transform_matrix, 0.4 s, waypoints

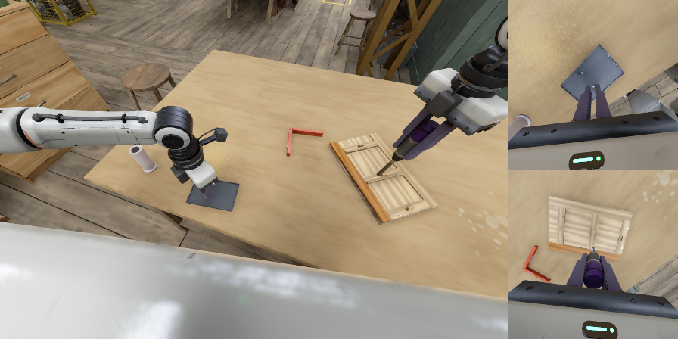R 481 -322 184, 1 -2 -100, -91 -42 0, 29. L 361 186 41, 0 0 -100, -63 -77 0, 10. Base. Camera 140 10 534, 54 8 -84, 14 -99 0
right matrix: 0.424 -0.906 0.010 0.481 -0.906 -0.424 -0.016 -0.322 0.019 -0.002 -1.000 0.184; gripper: 0.029
left matrix: 0.775 -0.632 0.000 0.361 -0.632 -0.775 -0.002 0.186 0.001 0.002 -1.000 0.041; gripper: 0.010
base: 0.000 0.000 0.000

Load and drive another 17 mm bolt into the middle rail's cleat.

right matrix: 0.425 -0.905 0.011 0.484 -0.905 -0.425 -0.009 -0.330 0.013 -0.006 -1.000 0.176; gripper: 0.000
left matrix: 0.775 -0.632 0.000 0.361 -0.632 -0.775 -0.002 0.187 0.001 0.002 -1.000 0.040
